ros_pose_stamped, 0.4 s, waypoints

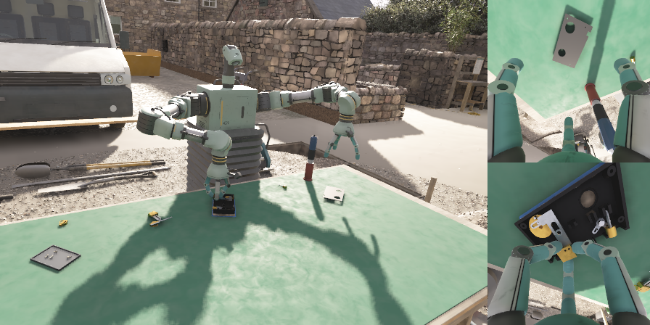R 440 -246 38, 0 -4 -100, 9 -100 4, 20, tips 0 -20 145, 13 6 144, -17 9 145. L 540 330 199, -1 0 -100, 0 -100 0, 142, tips 0 82 147, 71 -41 147, -71 -41 147. Base. Camera 1523 -788 650, -80 49 -35, 50 86 7
right_pose: {position: {x: 0.4401, y: -0.2464, z: 0.0377}, orientation: {x: 0.999, y: 0.043, z: 0.001, w: 0.018}}
right_gripper: {position: 0.0203}
right_thumb: {thumb_x: 0.0000, thumb_y: -0.0203, thumb_z: 0.1450}
right_index: {index_x: 0.0133, index_y: 0.0062, index_z: 0.1440}
right_middle: {middle_x: -0.0172, middle_y: 0.0090, middle_z: 0.1446}
left_pose: {position: {x: 0.5398, y: 0.3296, z: 0.1990}, orientation: {x: 1.000, y: 0.001, z: -0.003, w: 0.000}}
left_gripper: {position: 0.1421}
left_thumb: {thumb_x: 0.0000, thumb_y: 0.0820, thumb_z: 0.1466}
left_index: {index_x: 0.0711, index_y: -0.0410, index_z: 0.1465}
left_middle: {middle_x: -0.0711, middle_y: -0.0410, middle_z: 0.1465}
base: {forward: 0.0000, left: 0.0000, turn_left: 0.000}

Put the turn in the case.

right_pose: {position: {x: 0.4410, y: -0.2463, z: 0.0342}, orientation: {x: 0.999, y: 0.042, z: 0.006, w: 0.012}}
right_gripper: {position: 0.0052}
right_thumb: {thumb_x: -0.0010, thumb_y: -0.0005, thumb_z: 0.1341}
right_index: {index_x: 0.0081, index_y: 0.0002, index_z: 0.1406}
right_middle: {middle_x: 0.0003, middle_y: -0.0108, middle_z: 0.1306}
left_pose: {position: {x: 0.5396, y: 0.3293, z: 0.1993}, orientation: {x: 1.000, y: 0.001, z: -0.003, w: 0.000}}
